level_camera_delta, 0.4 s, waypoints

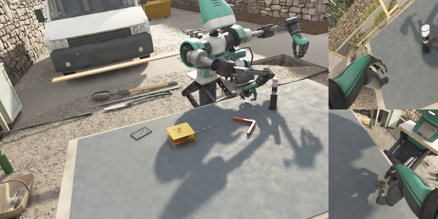R 465 790 1440, -14 97 -20, -81 0 59, 22, tips 17 21 106, 17 72 108, 6 44 74, -10 40 66, -21 39 60. L 789 538 1493, -1 100 0, -25 0 97, 12, tips 15 -34 124, 24 -60 125, 6 -60 125, -10 -40 66, -21 -39 60. Base. Camera 1563, -7 47 88, 99 14 0

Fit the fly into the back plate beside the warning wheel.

R501519502501500500501t500500500i500500501m500500500l500500500 L500500500500500500501t500500500i500500501m500501500r500500500l500500500
